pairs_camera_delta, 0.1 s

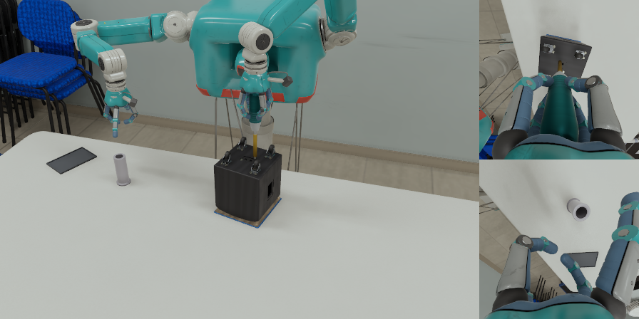R -383 -117 1542, 0 84 55, -100 0 1, 11, tips 0 -12 111, 96 0 108, 0 12 111, -94 0 110. L 44 -128 1309, 1 84 55, 44 48 -75, 26, tips 0 20 122, 20 0 122, 0 -20 122, -21 0 122. Base. Camera 1693, -1 -84 -55

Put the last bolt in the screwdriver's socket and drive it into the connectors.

R: position x=+0 y=+0 z=+0 grip=+1 thumb thumb_x=+0 thumb_y=+0 thumb_z=+0 index index_x=-1 index_y=+0 index_z=+1 middle middle_x=+0 middle_y=+0 middle_z=+0 ring ring_x=-3 ring_y=+0 ring_z=-3 | L: position x=+0 y=-1 z=+0 grip=-15 thumb thumb_x=+0 thumb_y=-30 thumb_z=-20 index index_x=-41 index_y=+3 index_z=-37 middle middle_x=+2 middle_y=+40 middle_z=-33 ring ring_x=+40 ring_y=+3 ring_z=-34 | base forward=+0 left=+0 turn_left=+0.0
